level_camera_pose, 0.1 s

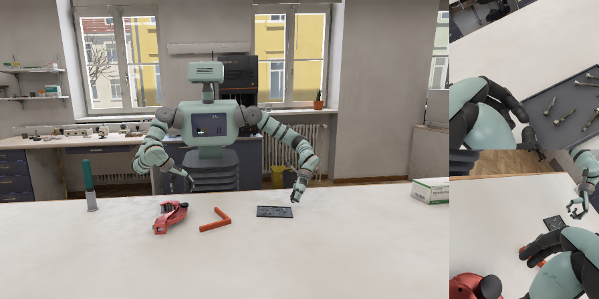R -194 408 1054, 0 100 0, 97 0 25, 56, tips 13 5 104, 18 73 105, 3 74 105. L 272 476 1053, -42 91 4, 9 0 100, 3, tips 15 -28 90, 15 -50 92, 5 -37 62. Base. Camera 515, -1 22 98, 100 3 0
R451602513500600500597500525056t500500500i500500500m500500500 L568619513458591504509500600003t500500500i500500500m500500500 B500500500

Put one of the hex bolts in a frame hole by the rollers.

R451602514500600500597500525056t500501500 L567619513458591504509500600002t500499499i501500500
